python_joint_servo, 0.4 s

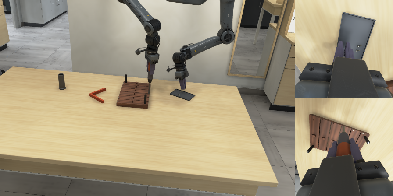R joints 77 12 -117 82 -61 -6 25, 430 -65 196, -5 -2 -100, 69 72 -5, 34. L joints -3 15 -61 85 40 -82 102, 247 115 44, 5 27 -96, 98 -18 0, 8. Torso joints 635. Base. Camera 1960 490 893, -82 -30 -48, -38 93 6
right.servo_j([1.346, 0.208, -2.042, 1.437, -1.068, -0.110, 0.440])
right.gripper.move(0.034)
left.servo_j([-0.057, 0.260, -1.068, 1.491, 0.701, -1.423, 1.785])
left.gripper.move(0.008)
torso.move(0.635)
base.move(0.000, 0.000, 0.000)

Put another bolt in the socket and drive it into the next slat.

right.servo_j([1.345, 0.212, -2.041, 1.448, -1.073, -0.108, 0.446])
right.gripper.move(0.000)
left.servo_j([-0.067, 0.250, -1.056, 1.469, 0.693, -1.401, 1.784])
left.gripper.move(0.018)
